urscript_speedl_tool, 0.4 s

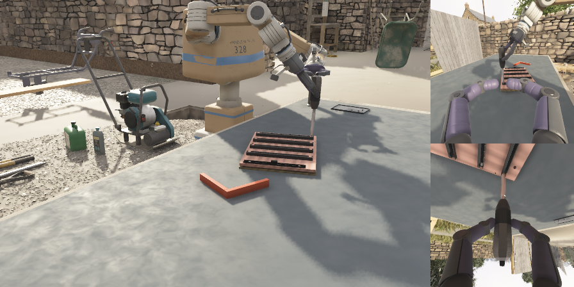R 322 257 1253, 62 78 3, -5 0 100, 22, tips 0 -19 145, 0 20 145. L 380 238 1505, -22 1 -98, -98 0 22, 11, tips 0 14 129, 0 -13 130. Base. Camera 1196, 0 33 95, 100 0 0

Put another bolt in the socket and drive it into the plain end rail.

speedl(in_tool([0.001, 0.006, 0.001, 0.00, 0.00, 0.00]), a=5) # right
rq_move(241) # right
set_thumb([0.000, 0.000, 0.000]) # right
set_index([0.000, 0.000, 0.000]) # right
speedl(in_tool([0.000, 0.000, 0.000, 0.00, 0.00, 0.00]), a=5) # left
rq_move(232) # left
set_thumb([0.000, 0.000, 0.000]) # left
set_index([0.000, 0.000, 0.000]) # left
set_base([0.000, 0.000, 0.000])
